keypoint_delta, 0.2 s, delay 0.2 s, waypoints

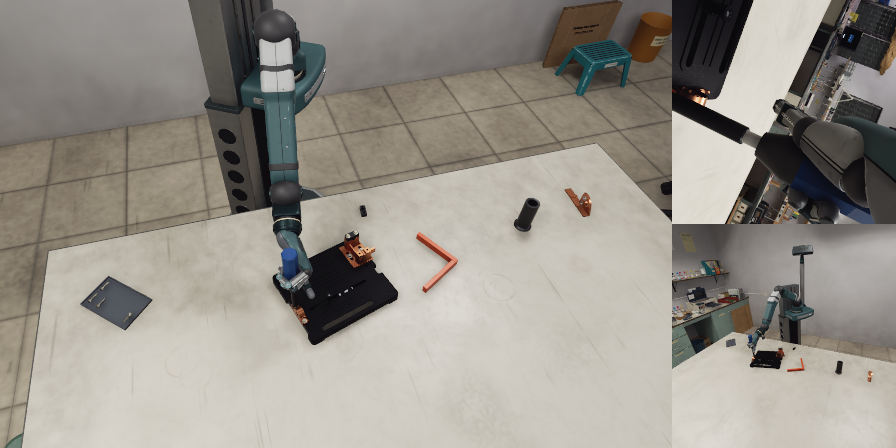R -123 900 556, -52 40 -76, 82 0 -57, 0, tips 66 95 79, 21 32 80, 5 27 67. Base. Camera 1047, 0 76 65, 100 0 0

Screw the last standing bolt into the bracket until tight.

R499500500498502502505502498t498500501i501500489m500505491 B501500500
